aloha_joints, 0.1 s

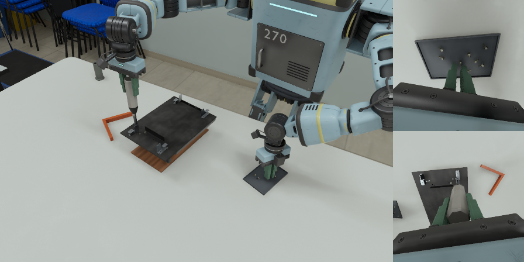R joints 102 33 -85 58 -93 93 15, 613 -301 278, 0 0 -100, 18 -98 0, 33. L joints 88 31 -113 100 -116 69 -37, 411 172 23, 6 12 -99, -90 44 0, 9. Torso joints 492. Base. Camera 1107 371 826, -59 -46 -67, -63 77 3
[1.534, 0.546, -1.978, 1.747, -2.032, 1.197, -0.641, 0.08, 1.786, 0.569, -1.477, 1.018, -1.632, 1.627, 0.267, 0.30, 0.492, 0.000, 0.000, 0.000]

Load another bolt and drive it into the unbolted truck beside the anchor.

[1.521, 0.540, -1.979, 1.730, -2.038, 1.189, -0.634, 0.09, 1.788, 0.568, -1.477, 1.018, -1.631, 1.630, 0.267, 0.01, 0.492, 0.000, 0.000, 0.000]
